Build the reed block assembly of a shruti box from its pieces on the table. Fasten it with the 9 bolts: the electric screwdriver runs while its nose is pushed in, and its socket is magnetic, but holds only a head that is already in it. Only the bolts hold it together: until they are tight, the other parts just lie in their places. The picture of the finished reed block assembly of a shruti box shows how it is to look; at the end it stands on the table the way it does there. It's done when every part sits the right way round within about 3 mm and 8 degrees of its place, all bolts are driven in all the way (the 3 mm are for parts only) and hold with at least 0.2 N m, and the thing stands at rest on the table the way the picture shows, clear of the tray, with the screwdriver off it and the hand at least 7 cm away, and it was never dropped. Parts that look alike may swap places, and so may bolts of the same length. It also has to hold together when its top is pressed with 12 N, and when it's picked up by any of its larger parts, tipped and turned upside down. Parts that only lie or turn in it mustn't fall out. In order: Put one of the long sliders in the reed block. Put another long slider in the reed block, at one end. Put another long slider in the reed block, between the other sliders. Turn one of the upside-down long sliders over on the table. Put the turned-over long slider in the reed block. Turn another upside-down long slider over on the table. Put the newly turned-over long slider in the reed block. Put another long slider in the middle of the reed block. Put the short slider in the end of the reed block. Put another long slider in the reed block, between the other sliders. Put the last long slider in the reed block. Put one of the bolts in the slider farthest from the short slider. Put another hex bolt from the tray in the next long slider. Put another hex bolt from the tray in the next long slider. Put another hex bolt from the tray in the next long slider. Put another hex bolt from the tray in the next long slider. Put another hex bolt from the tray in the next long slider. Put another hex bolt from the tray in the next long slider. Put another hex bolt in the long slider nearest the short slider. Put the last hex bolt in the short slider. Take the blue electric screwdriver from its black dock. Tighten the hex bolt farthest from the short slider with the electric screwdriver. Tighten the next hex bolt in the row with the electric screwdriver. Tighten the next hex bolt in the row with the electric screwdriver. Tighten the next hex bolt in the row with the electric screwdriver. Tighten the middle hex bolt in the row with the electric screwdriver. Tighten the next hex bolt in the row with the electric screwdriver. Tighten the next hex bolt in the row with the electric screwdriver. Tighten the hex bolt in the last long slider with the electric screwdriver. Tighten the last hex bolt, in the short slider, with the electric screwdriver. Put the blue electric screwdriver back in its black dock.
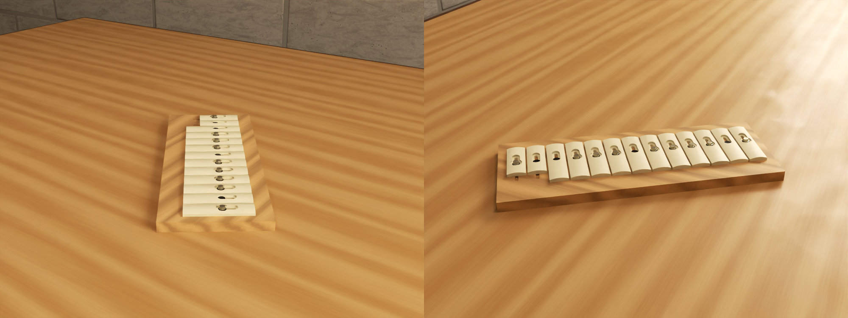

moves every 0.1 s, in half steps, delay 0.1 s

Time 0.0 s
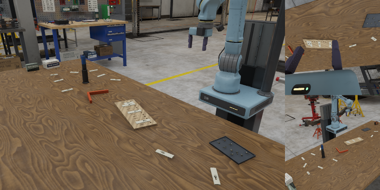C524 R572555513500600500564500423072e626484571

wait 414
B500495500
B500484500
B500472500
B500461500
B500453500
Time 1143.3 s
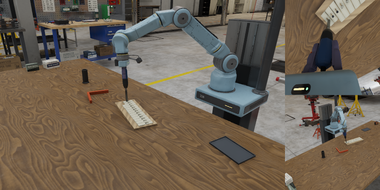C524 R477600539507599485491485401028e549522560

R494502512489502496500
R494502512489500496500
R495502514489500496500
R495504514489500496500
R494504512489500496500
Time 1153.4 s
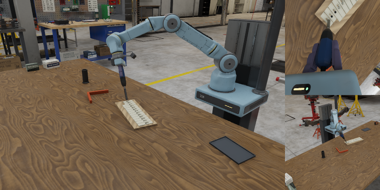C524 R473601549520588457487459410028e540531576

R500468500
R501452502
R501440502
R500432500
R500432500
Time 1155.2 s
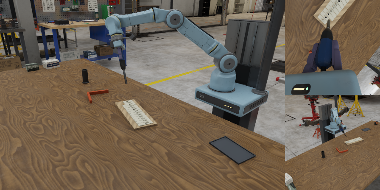C524 R472576550520588457487459410028e543526577

B500469500
B500462500
B500455500
B500448500
B500442500
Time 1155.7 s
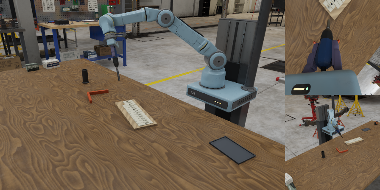C524 R459576565520588457487459410028e532526590

B501438500
B501435500
B500434500
B500433500
B500434500
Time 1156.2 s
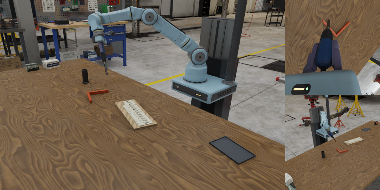C524 R437576592520588457487459410028e510526616

B501436500
B501440500
B500445500
B500451500
B500456500
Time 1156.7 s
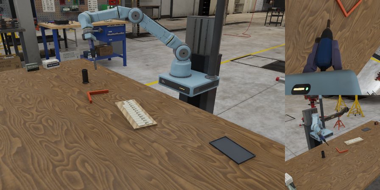C524 R415576617520588457487459410028e488526642

B500463500
B500472500
B500481500
B500491500
hold
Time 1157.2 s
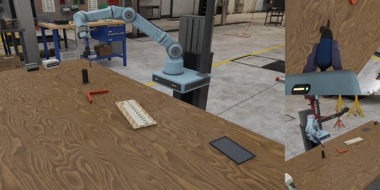C524 R405576630520588457487459410028e477526657

hold
hold
hold
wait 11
R500498500
R499492498504502502500
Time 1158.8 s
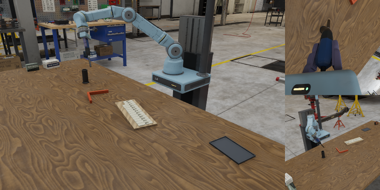C524 R405576630520588457487459410028e476526657

R496486495510506503500
R494482489516510505500
R494484485522512509500
R491488482527514510500
R489490478530516510500
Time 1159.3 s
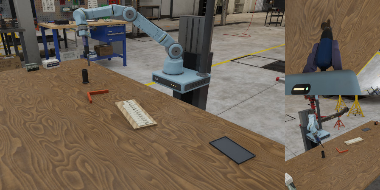C524 R404573628513593466482469407028e478523652

R485498476532516509500
R485502476529516509500
R485508479525514507500
R487512485521512505500
R490516490515508504500
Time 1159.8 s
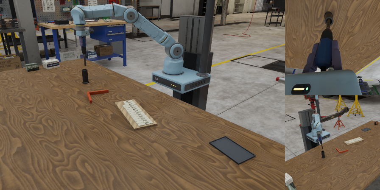C524 R400573621502600492470493405028e480525640

R492516493510504503500
R498508497
R500502500502502499500
hold
R500498500500500500500
